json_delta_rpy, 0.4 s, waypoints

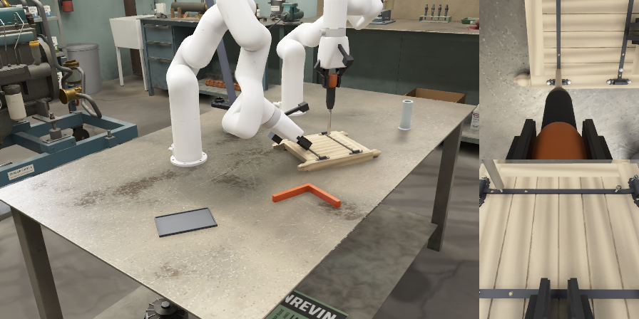R 374 -96 58, 38 65 -66, 86 -51 0, 14. L 385 66 237, 1 -2 -100, -52 -86 1, 37. Camera 1088 -1303 596, -58 71 -39, 78 62 -3

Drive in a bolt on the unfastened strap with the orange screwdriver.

{"right": {"position": {"x": -1.0, "y": -0.3, "z": -4.8}, "rotation": {"roll": -0.5, "pitch": 0.4, "yaw": 0.0}}, "left": {"position": {"x": -0.6, "y": -1.6, "z": -0.3}, "rotation": {"roll": 0.3, "pitch": -0.3, "yaw": 0.0}, "grip": 0.00}}
